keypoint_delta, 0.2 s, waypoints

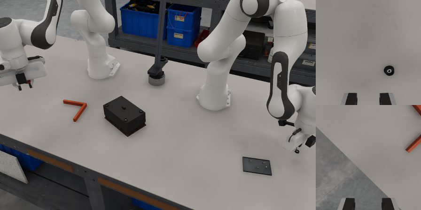R -558 679 969, 0 100 0, 90 0 43, 33. L 595 873 815, 0 100 0, 82 0 58, 27. Camera 1697, 0 63 78, 100 -1 0

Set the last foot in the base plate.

R500500500 L523511519501500500502500498
